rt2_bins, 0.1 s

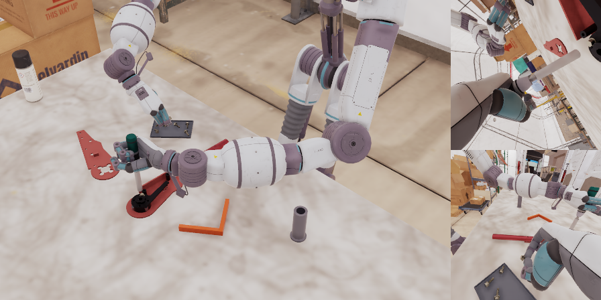R 491 -267 847, -35 18 -92, 38 92 4, 0, tips 24 50 132, 28 68 135, 9 56 79. L 811 -131 970, 88 -48 2, 48 87 -8, 0, tips 47 -76 128, 29 -50 81, 8 -50 80. Base. Camera 1337 900 1970, -52 -54 -66, -70 71 -3

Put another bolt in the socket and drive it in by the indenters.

0 130 130 131 131 136 115 255 128 128 128 128 128 128 128 128 128 128 128 128 128 128 128 255 128 128 128 128 128 128 128 128 128 128 128 128
